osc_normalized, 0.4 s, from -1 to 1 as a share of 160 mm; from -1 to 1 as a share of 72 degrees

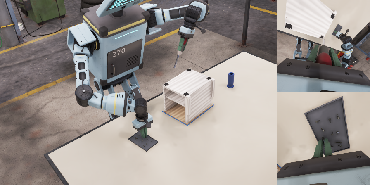R 494 -184 15, 0 0 -100, 2 -100 0, 7. L 431 170 412, -1 -45 -89, 34 -84 42, 36. Base. Camera 1652 -916 1272, -69 44 -57, 59 80 -10

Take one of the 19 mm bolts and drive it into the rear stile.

[0.000, 0.000, 0.000, 0.000, 0.000, 0.000, 0.85, -0.003, -0.071, 0.021, -0.011, -0.003, 0.001, 0.53, 0.000, 0.000, 0.000]
